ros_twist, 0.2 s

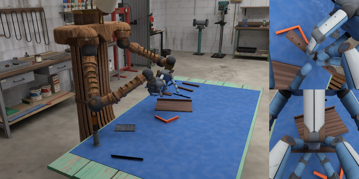R 570 -7 187, 1 70 -71, 71 -50 -49, 27, tips 0 -24 178, 23 -1 178, -2 23 178, -23 2 178. L 570 15 196, 0 -70 -71, -1 -71 70, 26, tips 0 23 162, 138 0 164, 0 -22 161, -138 0 164. Base. Camera 1346 -1688 866, -48 81 -33, 86 50 -3

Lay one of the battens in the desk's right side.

right_twist: {linear: {x: 0.000, y: 0.000, z: 0.000}, angular: {x: 0.00, y: 0.00, z: 0.00}}
right_gripper: {position: 0.012}
right_thumb: {thumb_x: 0.000, thumb_y: 0.000, thumb_z: 0.000}
right_index: {index_x: 0.000, index_y: 0.000, index_z: 0.000}
right_middle: {middle_x: 0.000, middle_y: 0.000, middle_z: 0.000}
right_ring: {ring_x: 0.000, ring_y: 0.000, ring_z: 0.000}
left_twist: {linear: {x: 0.002, y: -0.049, z: -0.053}, angular: {x: 0.00, y: 0.00, z: 0.00}}
left_gripper: {position: 0.027}
left_thumb: {thumb_x: 0.000, thumb_y: 0.000, thumb_z: 0.000}
left_index: {index_x: 0.026, index_y: 0.000, index_z: -0.021}
left_middle: {middle_x: 0.000, middle_y: 0.000, middle_z: 0.000}
left_ring: {ring_x: -0.026, ring_y: 0.000, ring_z: -0.021}
cmd_vel: {linear: {x: 0.000, y: 0.000}, angular: {z: 0.00}}
